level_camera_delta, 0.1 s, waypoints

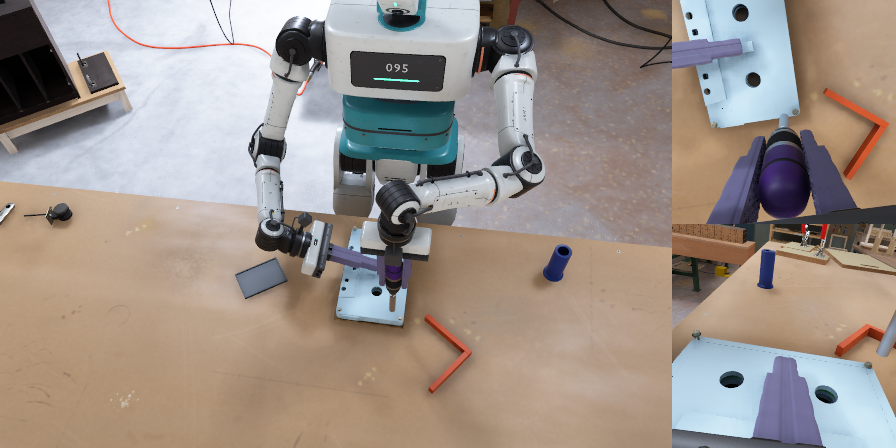R 28 1145 738, 93 33 -14, -15 -1 -99, 0. L 65 1016 615, 0 100 0, 98 0 -18, 35. Base. Camera 1210, -4 80 60, 100 5 0

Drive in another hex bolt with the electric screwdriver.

R500505501501500501501 L452494507500499500490 B500500500
